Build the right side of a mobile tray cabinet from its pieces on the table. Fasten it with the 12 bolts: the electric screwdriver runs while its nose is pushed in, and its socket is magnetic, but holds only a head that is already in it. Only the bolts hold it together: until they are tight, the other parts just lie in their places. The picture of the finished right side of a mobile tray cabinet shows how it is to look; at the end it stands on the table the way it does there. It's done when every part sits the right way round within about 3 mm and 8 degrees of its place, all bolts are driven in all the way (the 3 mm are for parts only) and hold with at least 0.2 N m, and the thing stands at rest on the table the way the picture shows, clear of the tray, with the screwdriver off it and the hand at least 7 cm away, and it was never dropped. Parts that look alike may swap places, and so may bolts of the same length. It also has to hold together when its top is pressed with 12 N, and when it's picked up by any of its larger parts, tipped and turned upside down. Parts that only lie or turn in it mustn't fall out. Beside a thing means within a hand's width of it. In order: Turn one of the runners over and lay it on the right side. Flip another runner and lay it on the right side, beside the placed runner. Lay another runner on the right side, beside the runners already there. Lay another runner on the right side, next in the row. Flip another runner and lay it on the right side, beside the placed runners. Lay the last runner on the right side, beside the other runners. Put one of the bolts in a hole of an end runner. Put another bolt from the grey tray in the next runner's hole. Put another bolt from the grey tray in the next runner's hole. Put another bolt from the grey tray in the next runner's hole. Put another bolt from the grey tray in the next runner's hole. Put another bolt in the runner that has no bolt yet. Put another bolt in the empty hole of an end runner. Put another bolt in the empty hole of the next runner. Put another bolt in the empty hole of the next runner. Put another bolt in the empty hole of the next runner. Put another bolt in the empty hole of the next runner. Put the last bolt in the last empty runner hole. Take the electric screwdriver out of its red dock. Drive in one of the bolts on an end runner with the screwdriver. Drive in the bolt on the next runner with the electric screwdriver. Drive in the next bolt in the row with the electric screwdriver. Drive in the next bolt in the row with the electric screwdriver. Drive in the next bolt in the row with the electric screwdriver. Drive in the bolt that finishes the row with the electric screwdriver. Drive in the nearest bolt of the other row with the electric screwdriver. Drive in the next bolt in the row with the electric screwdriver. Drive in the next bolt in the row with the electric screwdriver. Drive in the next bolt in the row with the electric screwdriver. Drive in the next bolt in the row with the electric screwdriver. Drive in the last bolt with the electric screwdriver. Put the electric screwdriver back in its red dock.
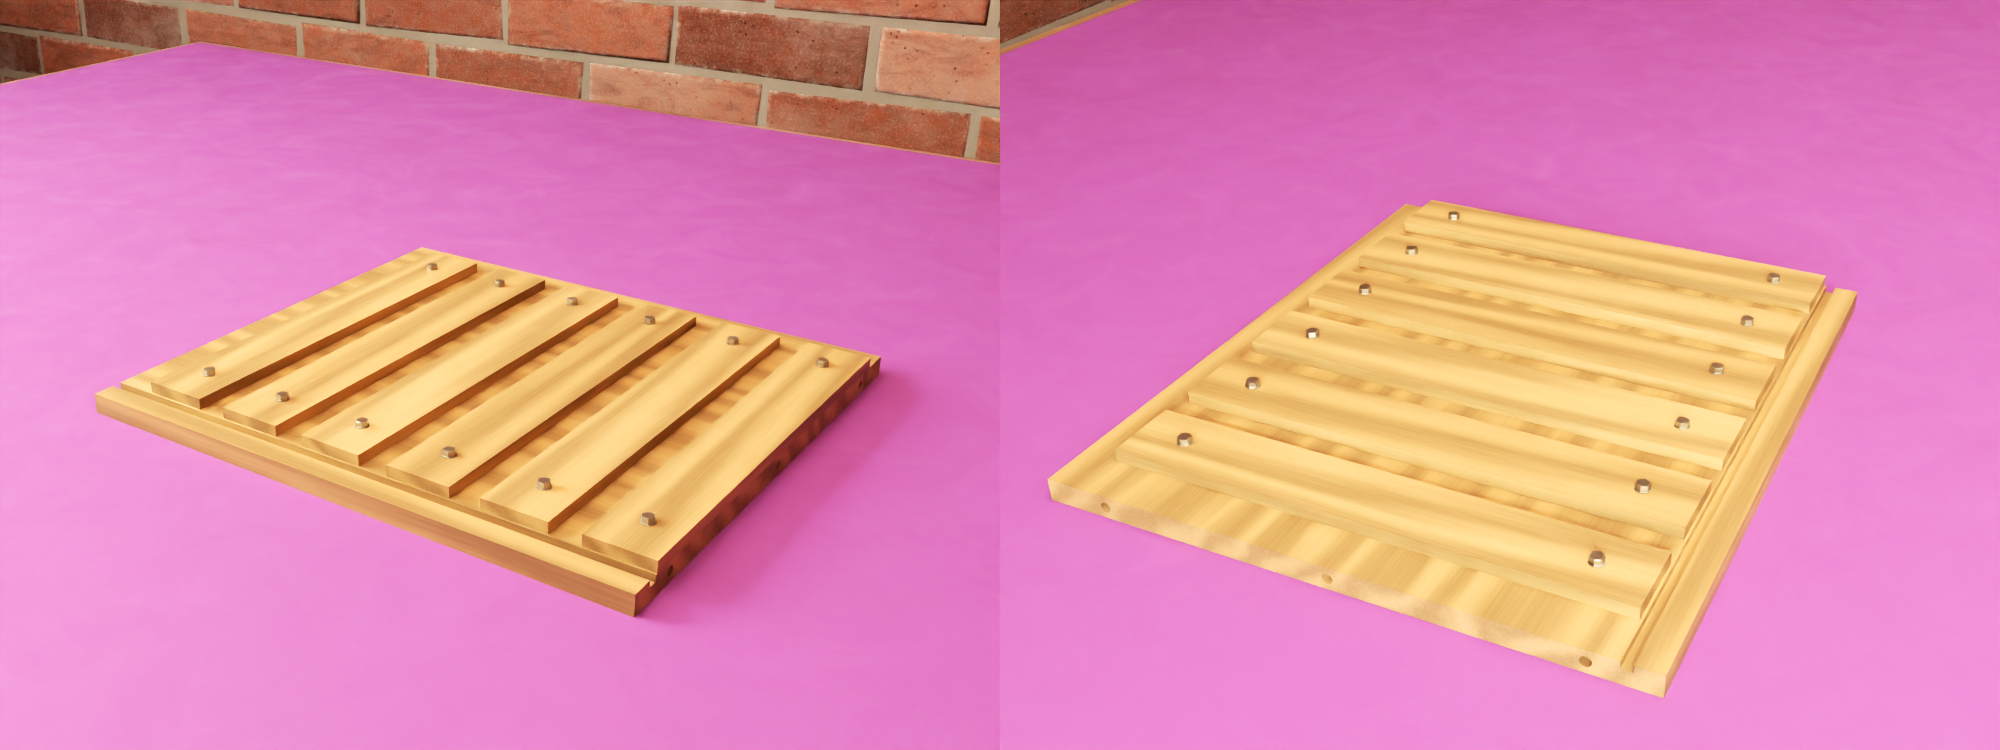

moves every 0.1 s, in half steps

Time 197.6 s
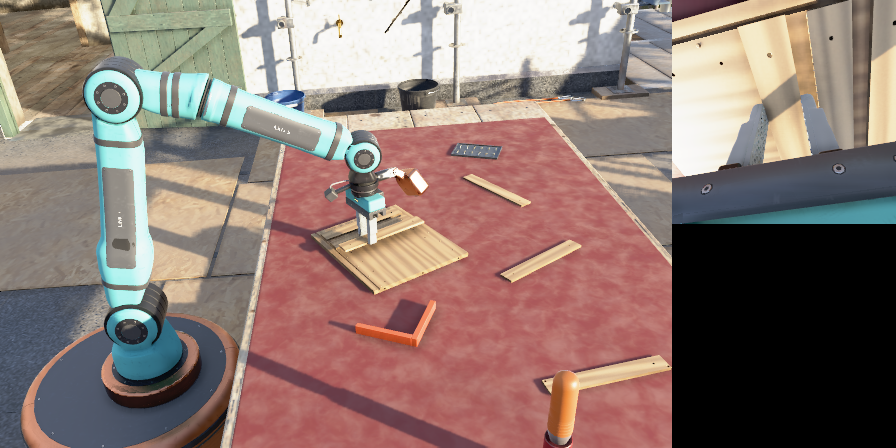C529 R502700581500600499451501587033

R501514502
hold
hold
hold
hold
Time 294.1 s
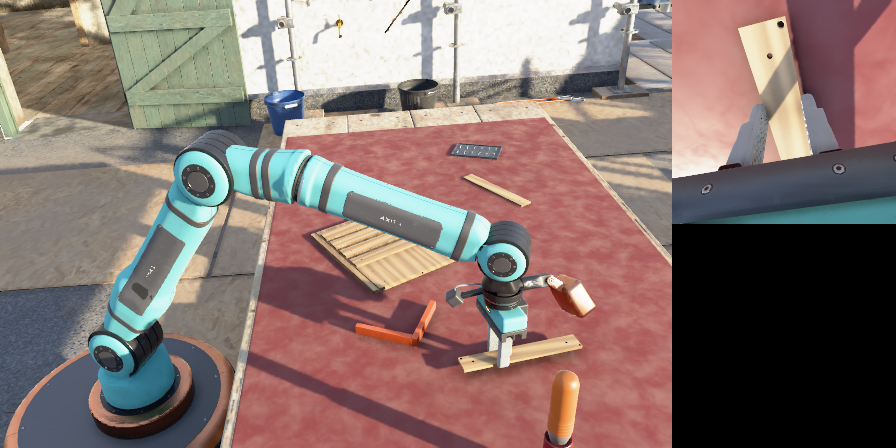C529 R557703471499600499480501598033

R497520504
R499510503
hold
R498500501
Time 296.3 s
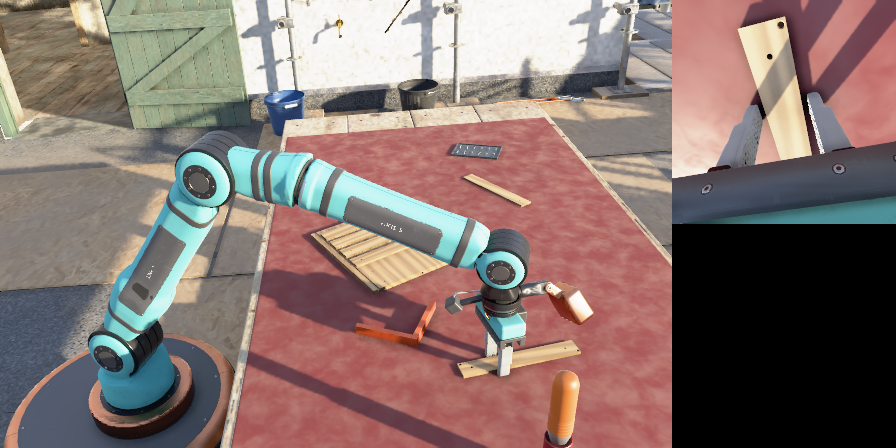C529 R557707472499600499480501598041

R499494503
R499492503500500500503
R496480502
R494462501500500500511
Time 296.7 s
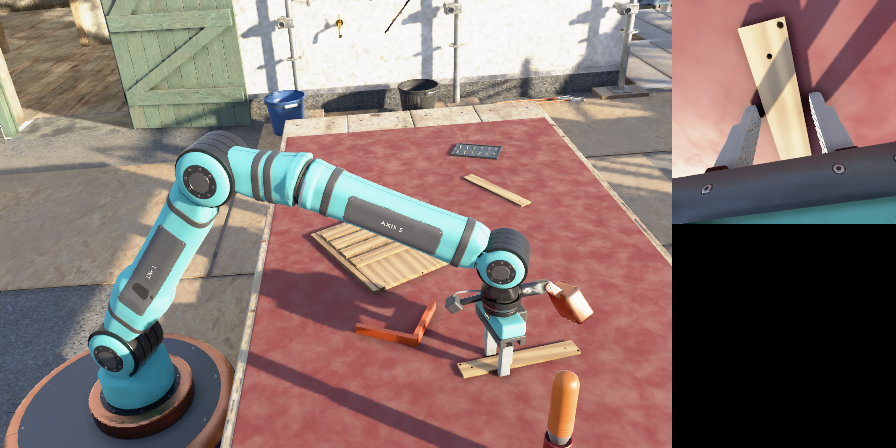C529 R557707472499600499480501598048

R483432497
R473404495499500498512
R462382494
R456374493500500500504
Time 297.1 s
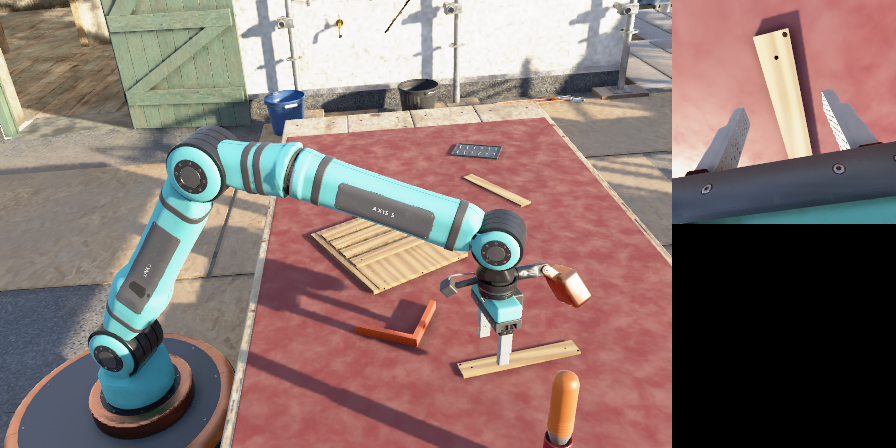C529 R555697471500600499480501598071

R458390496500500500500
R467416496
R478448500
R485470501
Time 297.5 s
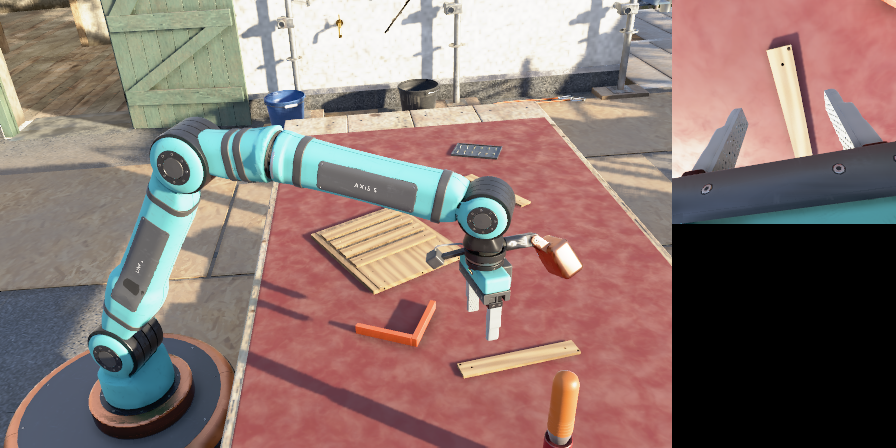C529 R549680470500600499480501598075

hold
hold
hold
hold
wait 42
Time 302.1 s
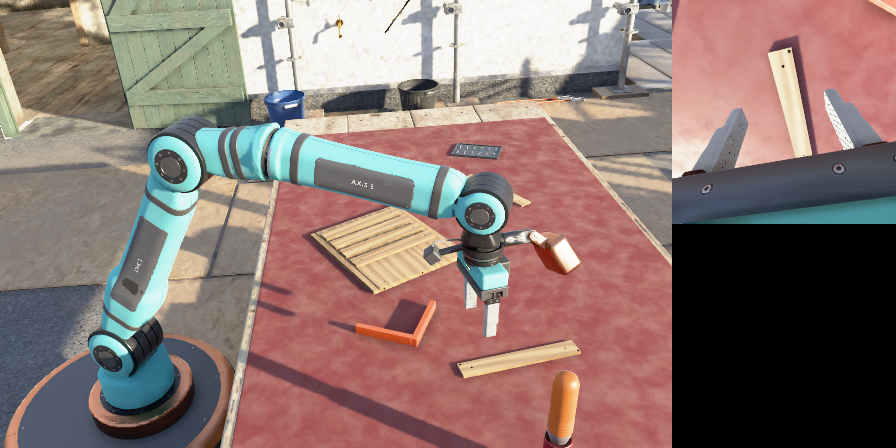C529 R548678470500600499480501598075

R498496501500500500503
R509502505
R525510506500500500488
R555522513
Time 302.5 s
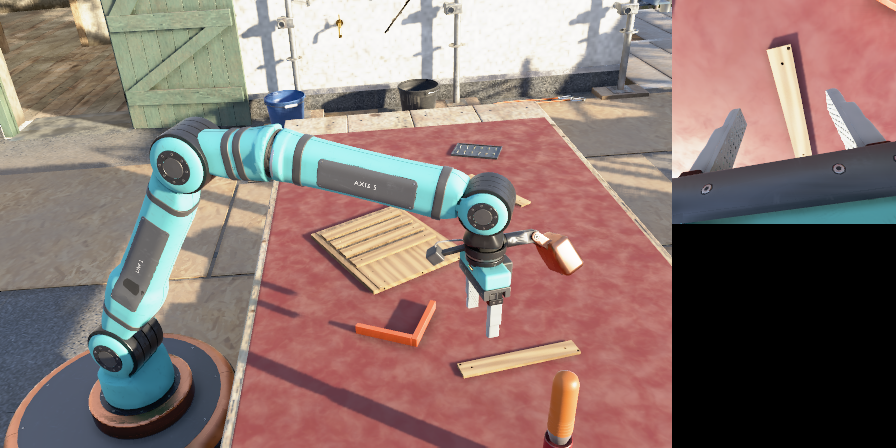C529 R550679470500600499480501598068

R587532518500500500481
R613546522
R627556522500500500493
R634564523
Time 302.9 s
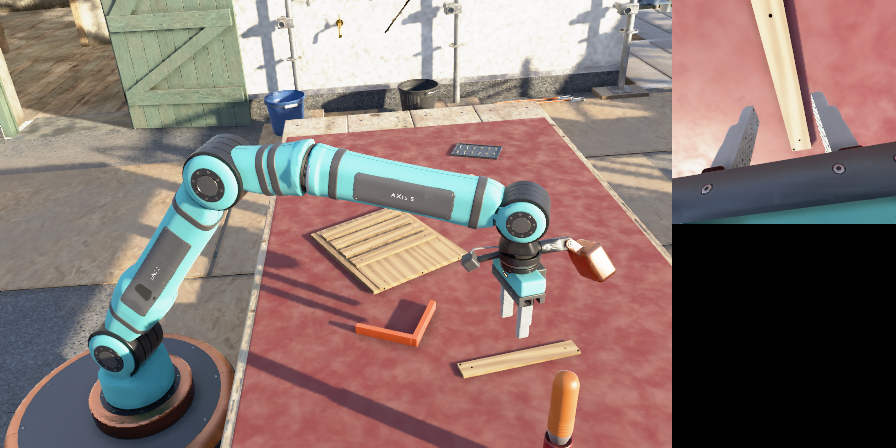C529 R564685473499600499480501598052

R636566527499500498494
R630564529
R622562531
R602560526
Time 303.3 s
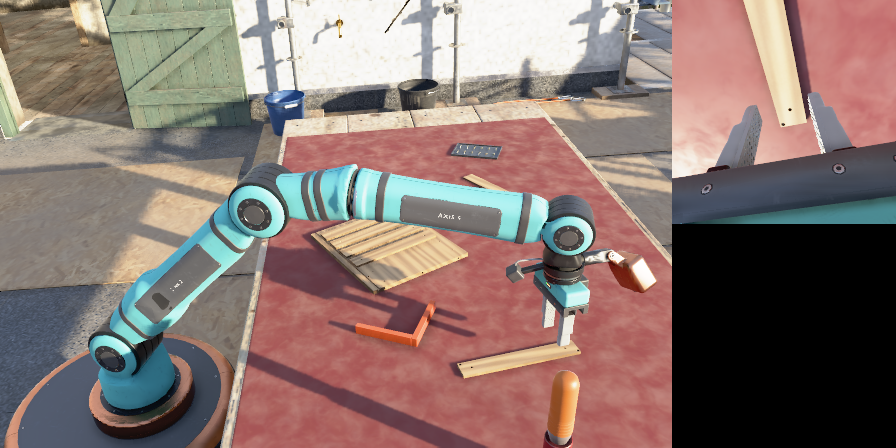C529 R587697477500600499480501598046

R579558521
R550550511
R528536506500500500503
R512524505
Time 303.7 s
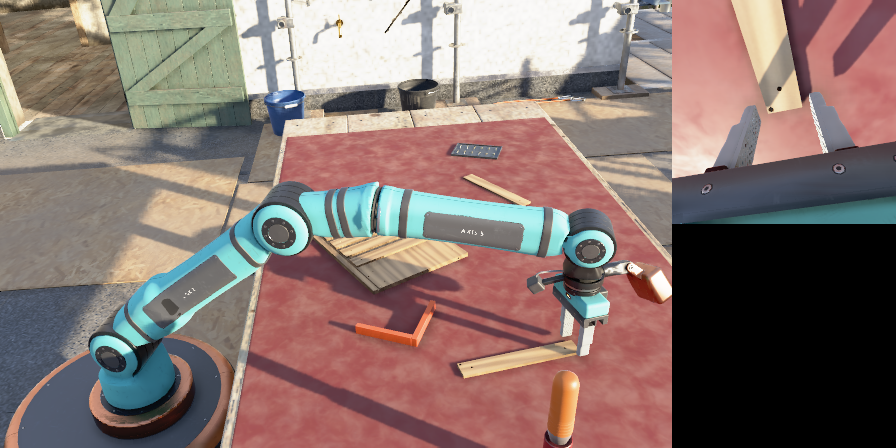C529 R596705479499600499480501598049

R504514504500500500495
R502508504
R501504502
R501502502
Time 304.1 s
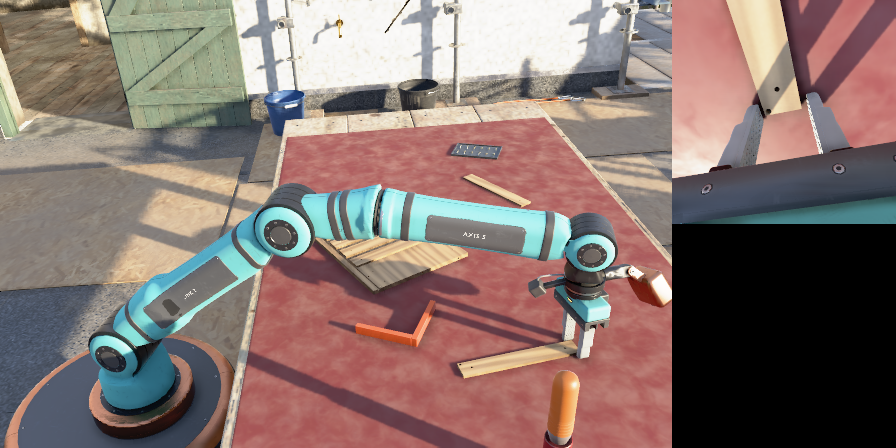C529 R596707480499600499480501598044

hold
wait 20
R498494501
R498492501500502500497
hold
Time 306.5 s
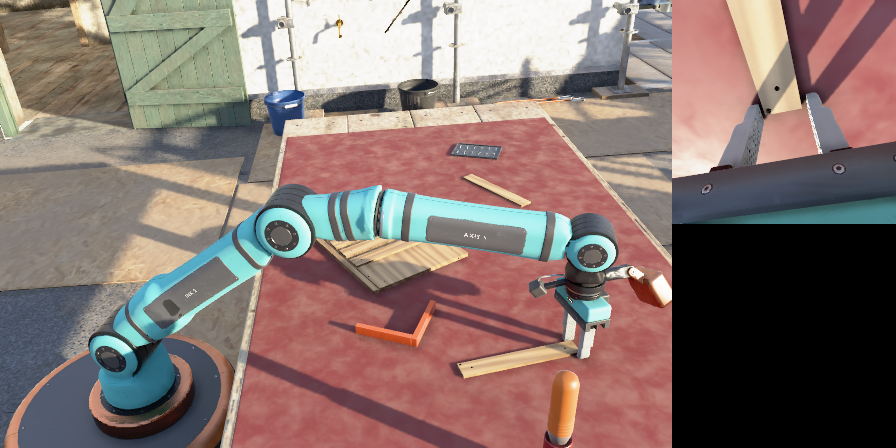C529 R596707480499600499480501598043

R496492502499500498497
hold
R498496501499500498497
R498496501500500500500
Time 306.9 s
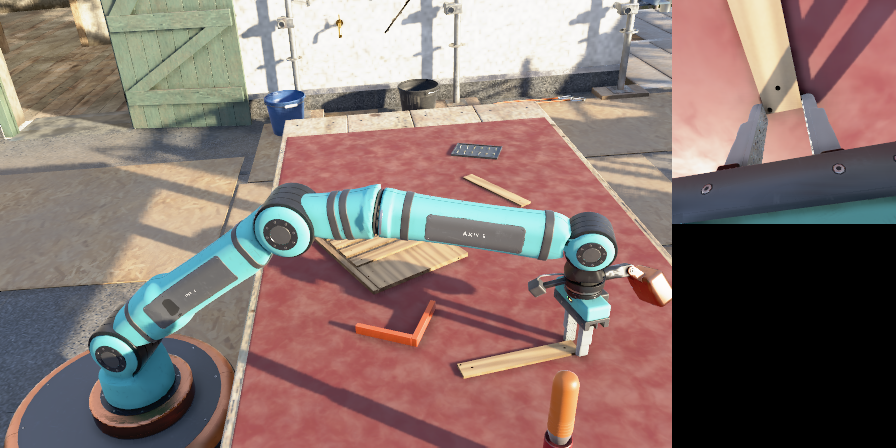C529 R596706480500600499481501598035

R498496501500500500497
hold
hold
R498496501500500500496
R499496503500500500509
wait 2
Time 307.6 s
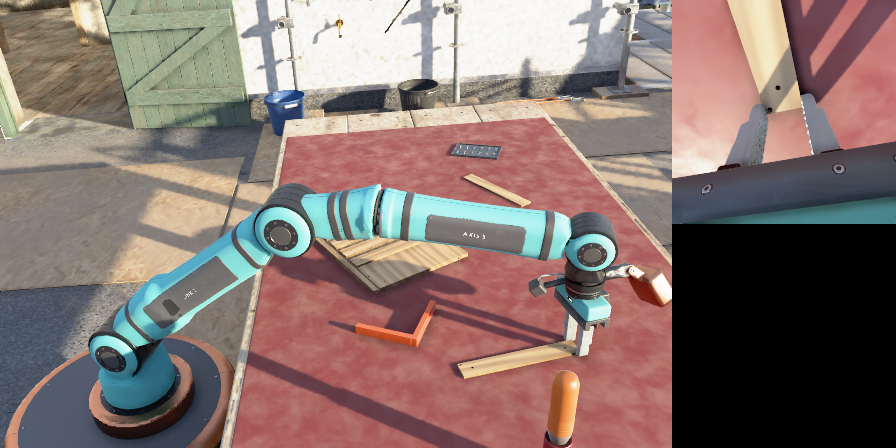C529 R596706479500600499481501598034

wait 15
R494486501
R488466499
R480434496
R472402494
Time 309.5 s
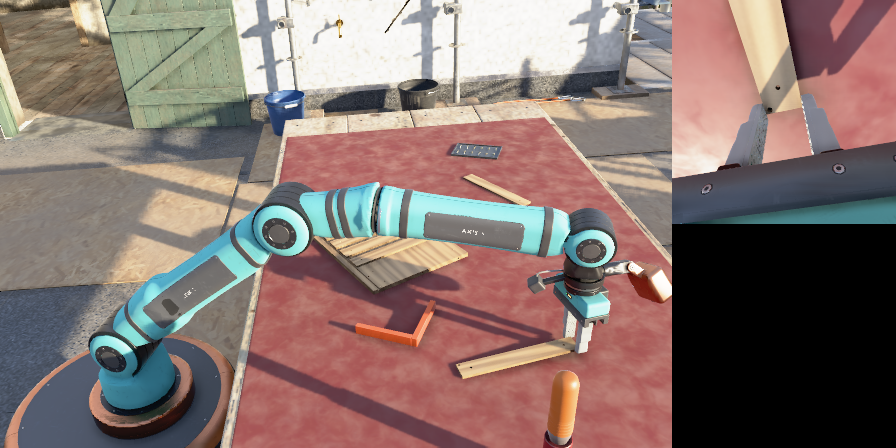C529 R595703479500600499481501598034

R466380494
R461372497499500498500
R461370497502500495500
R462366496503500487500
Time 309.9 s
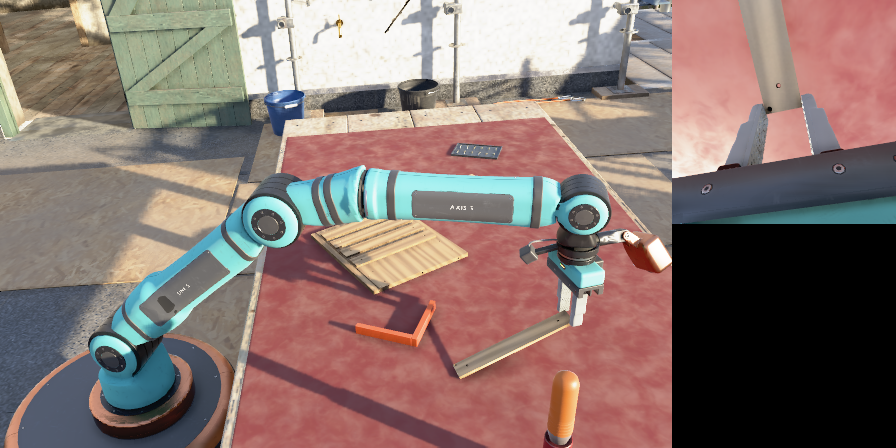C529 R590684478501600499481501598034

R465368493504500480500
R470366493506500471500
R474372493506500462500
R477380494508500454500
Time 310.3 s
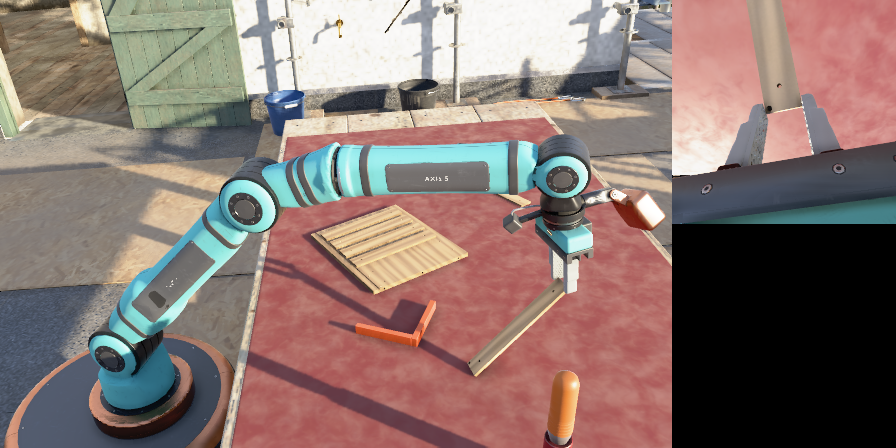C529 R586665477514599502481501598034

R482398495508500449500
R487424495510500448500
R491450500510500448500
R493468504509500451500
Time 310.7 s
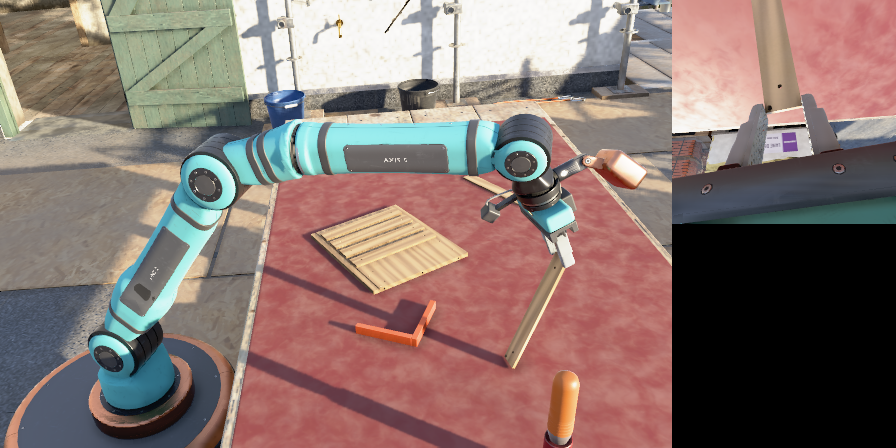C529 R584652476536593506481501598034

R493478504509502451500
R491482504508502449500
R480488501508500449500
R463490498508500449500
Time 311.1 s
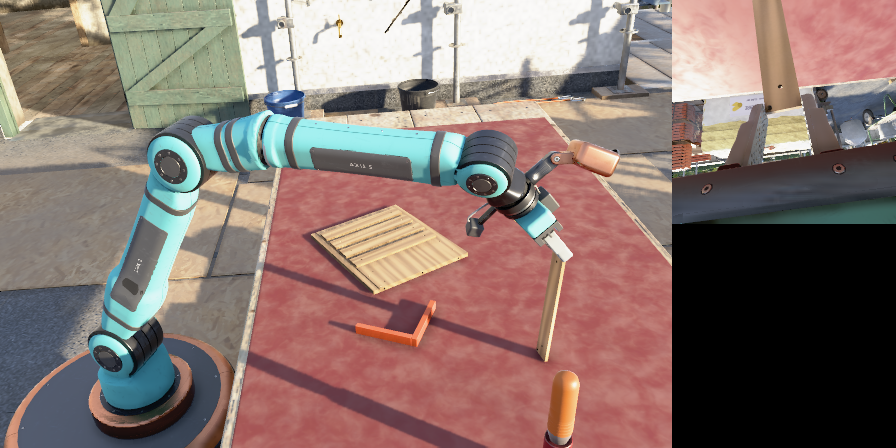C529 R583649477562578511481501598034

R440496492508500454500
R419502489506502463500
R402512486
R388520481499502498500
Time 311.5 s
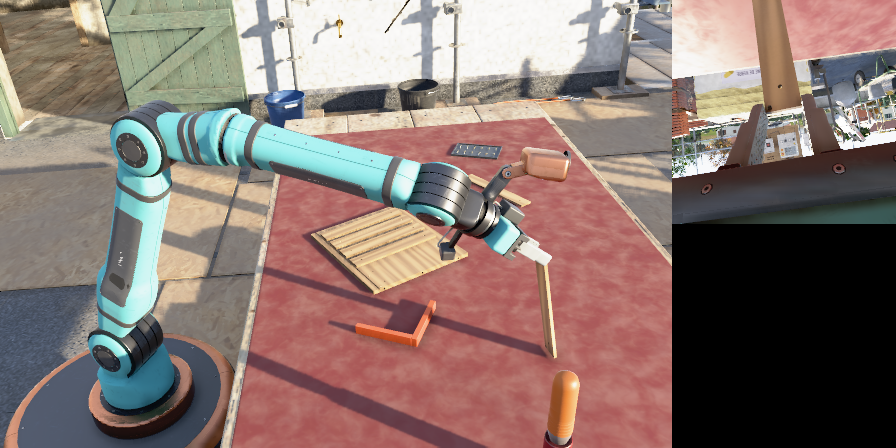C529 R572649475577562514481501598034

R379530481497500517500
R374540480494500534500
R374550480493500544500
R378558480492500551500
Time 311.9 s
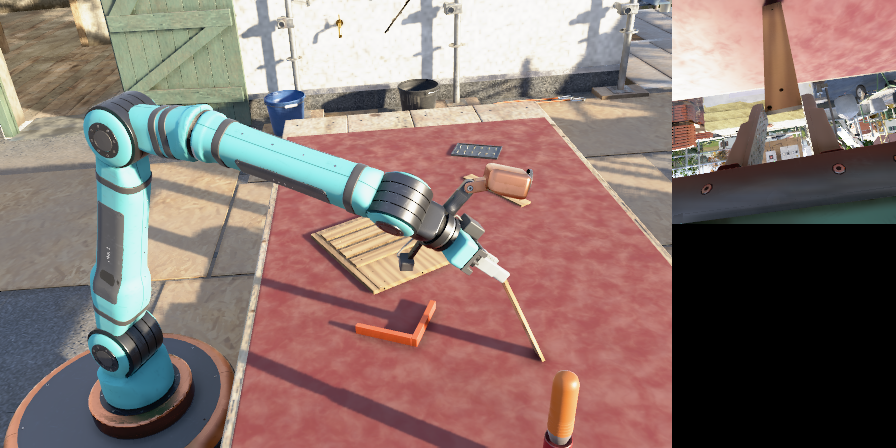C529 R553655472570570513481501598034

R382566478491500554500
R389572479489500554500
R397580481489500554500
R403588485489500554500
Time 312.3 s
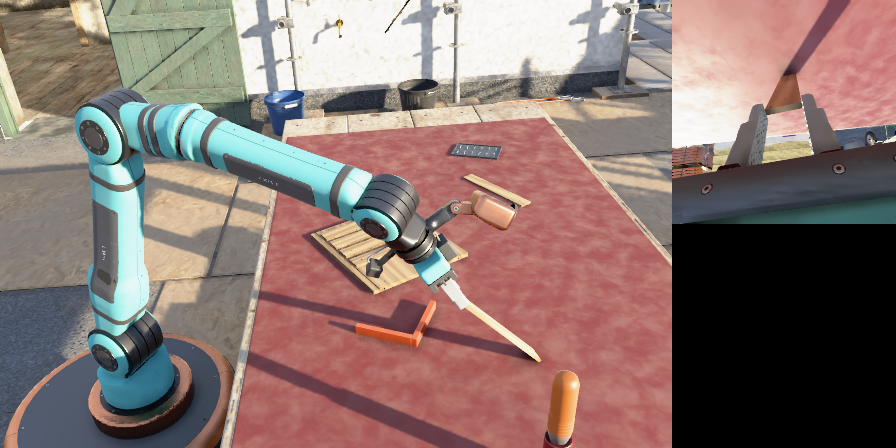C529 R536666468548587509481501598034

R412596488491500554500
R420602488490500552500
R430606490490500552500
R441606489490500552500
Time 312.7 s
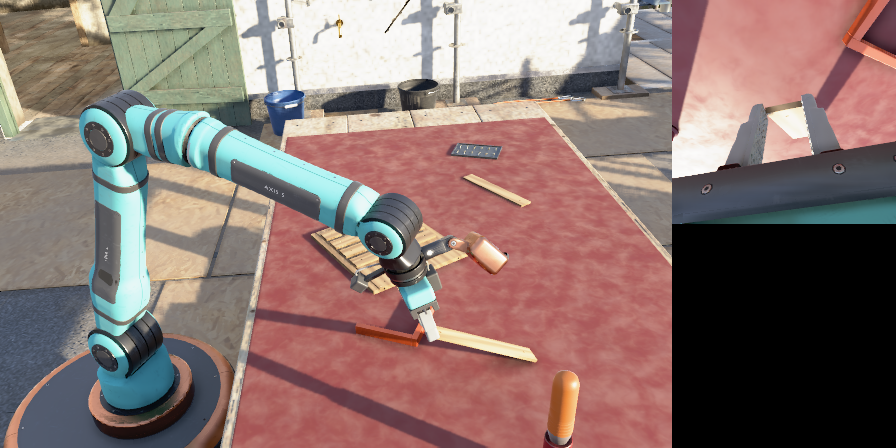C529 R524681466523597504481501598034

R454604492490500547500
R466602494492500538500
R477590498494500525500
R484572499
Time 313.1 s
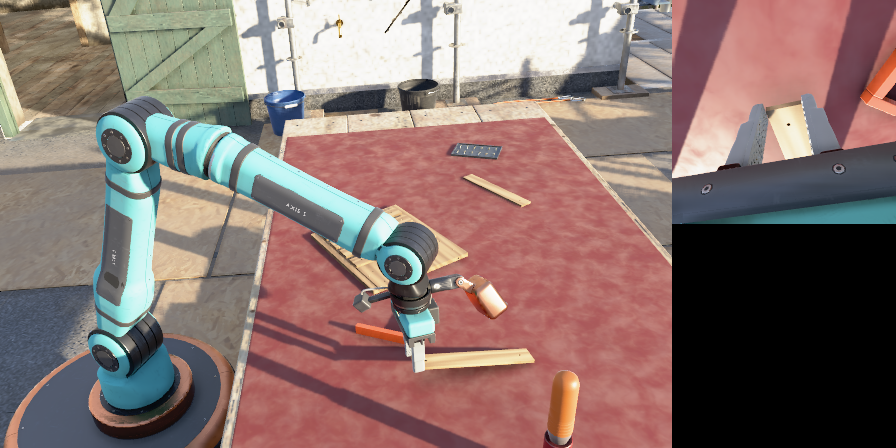C529 R518698464502600500480501598034

R489552501
R494536501
R496524502
hold
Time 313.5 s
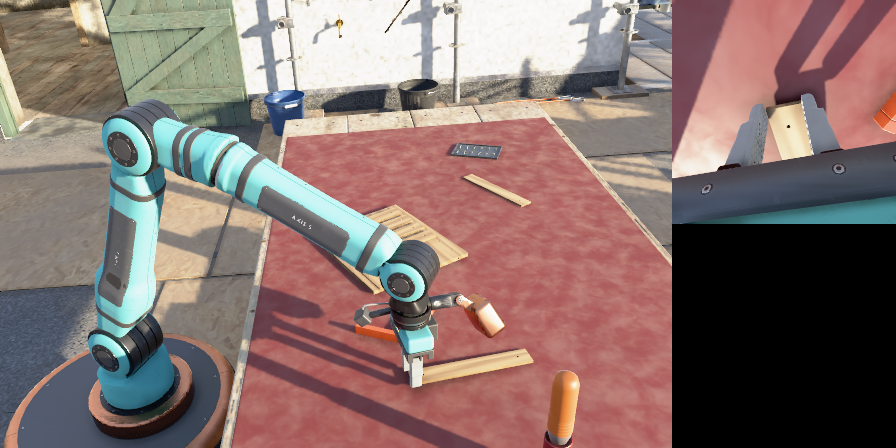C529 R516705464499600499480501598034

R498504501499500498514
R498498501499500498510
hold
R499498503500500500500
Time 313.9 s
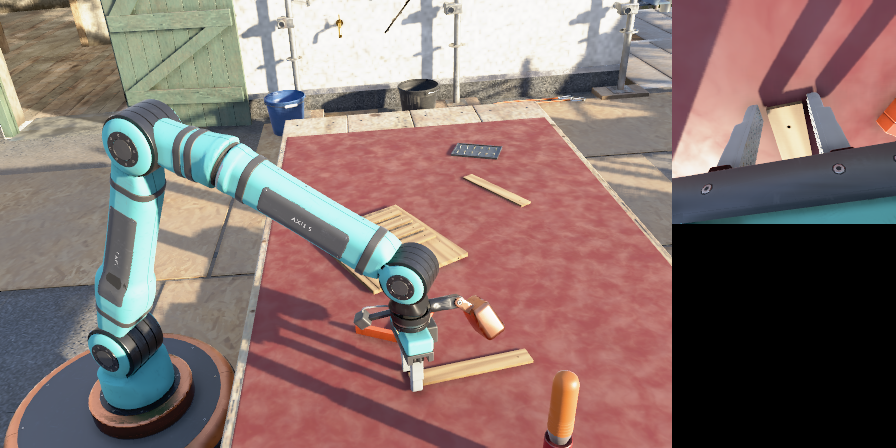C529 R516706464500600499480501598044

R499498503
hold
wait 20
R511496504
R529496508
